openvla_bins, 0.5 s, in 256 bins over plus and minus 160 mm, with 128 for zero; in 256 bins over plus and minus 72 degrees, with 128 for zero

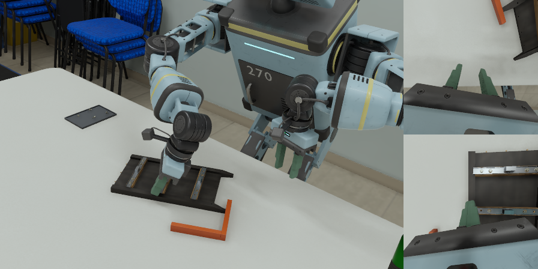R -117 142 1079, -45 77 45, -2 -51 86, 0. L 213 85 1056, -7 86 50, -60 -44 67, 40. Base. Camera 1461, 8 -86 -50

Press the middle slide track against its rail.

128 128 128 128 128 128 1 128 128 128 128 128 128 93 128 128 128
